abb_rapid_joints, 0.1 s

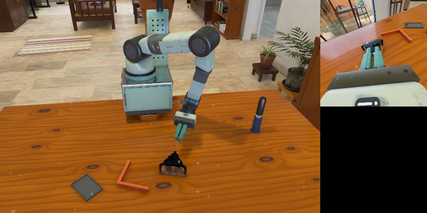R joints -46 67 8 130 74 -85 -167, 361 117 103, 86 -42 -29, -44 -90 2, 11. Camera 1198 -45 817, -83 8 -55, 10 99 -1
MoveAbsJ [-45.9,67.4,8.4,129.6,73.9,-85.0,-166.6], vmax, fine, tool0;
g_MoveTo 10.5;

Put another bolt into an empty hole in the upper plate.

MoveAbsJ [-45.6,67.3,8.2,129.7,73.3,-84.7,-166.8], vmax, fine, tool0;
g_MoveTo 0.0;
